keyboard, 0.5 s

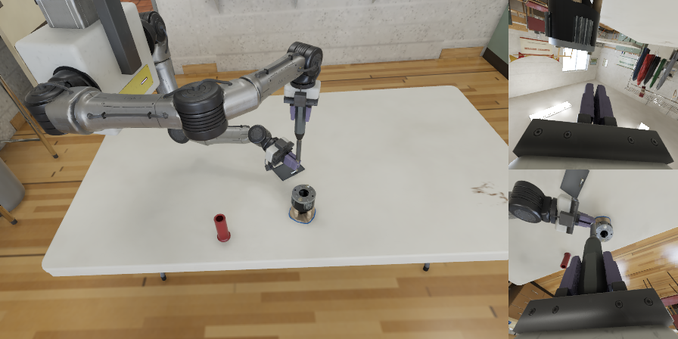R 105 557 761, 0 100 -2, 97 0 -25, 32. L 97 770 765, 70 19 -69, 70 0 71, 5. Base. Camera 940, -4 72 69, 100 6 0

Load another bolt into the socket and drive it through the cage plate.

R> f1 s1 x22 L> x4
